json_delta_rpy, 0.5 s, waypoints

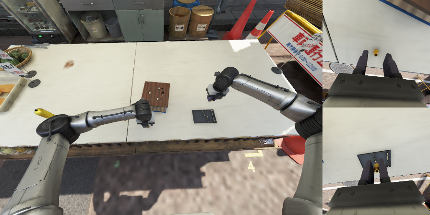R 555 -317 124, 0 0 -100, 0 -100 0, 16. L 438 72 57, 0 0 -100, 1 -100 0, 40. Base. Head -2 63. Camera 223 -3 673, 45 -2 -89, -4 -100 0

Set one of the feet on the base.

{"right": {"position": {"x": 85.6, "y": 169.0, "z": 33.7}, "rotation": {"roll": 0.1, "pitch": -0.1, "yaw": 0.0}, "grip": 0.11}, "left": {"position": {"x": 0.5, "y": -0.3, "z": -1.0}}, "base": {"forward": 0.0, "left": -0.2, "turn_left": 0.0}}
